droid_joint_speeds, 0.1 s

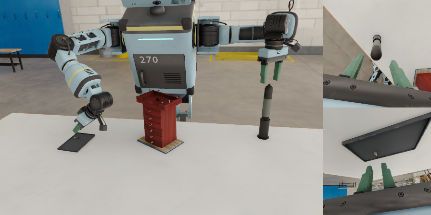R joints 117 25 -129 94 -98 96 171, 462 -302 53, -14 -69 -71, 98 -19 -1, 21. L joints 119 97 -80 119 -84 102 -117, 337 497 263, 0 0 -100, 64 -77 0, 62. Torso joints 424. Base. Camera 1406 286 575, -90 -20 -38, -20 98 -4

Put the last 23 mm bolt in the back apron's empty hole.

[-0.05, -0.04, -0.05, -0.01, -0.06, -0.01, 0.11, 0.81, 0.00, 0.00, 0.00, 0.01, 0.00, 0.00, 0.01, 0.44, 0.000, 0.000, 0.000, 0.00]
